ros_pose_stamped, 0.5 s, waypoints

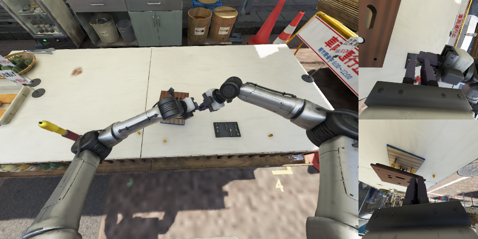R 550 -135 157, 3 51 -86, -91 -34 -24, 4. L 537 -88 182, 42 -66 -62, 6 -67 74, 15. Base. Head -2 63. Camera 223 -3 674, 45 -2 -89, -4 -100 0
right_pose: {position: {x: 0.5495, y: -0.1349, z: 0.1568}, orientation: {x: -0.809, y: 0.523, z: 0.132, w: 0.233}}
right_gripper: {position: 0.0040}
left_pose: {position: {x: 0.5370, y: -0.0880, z: 0.1824}, orientation: {x: 0.894, y: 0.114, z: 0.187, w: 0.391}}
left_gripper: {position: 0.0155}
base: {forward: 0.0000, left: 0.0000, turn_left: 0.000}
head: {pan: -0.042, tilt: 1.099}

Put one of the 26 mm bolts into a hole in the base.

right_pose: {position: {x: 0.5498, y: -0.1354, z: 0.1576}, orientation: {x: -0.811, y: 0.521, z: 0.132, w: 0.233}}
left_pose: {position: {x: 0.5445, y: -0.1003, z: 0.1724}, orientation: {x: 0.894, y: 0.114, z: 0.186, w: 0.391}}
base: {forward: 0.0000, left: 0.0001, turn_left: 0.000}
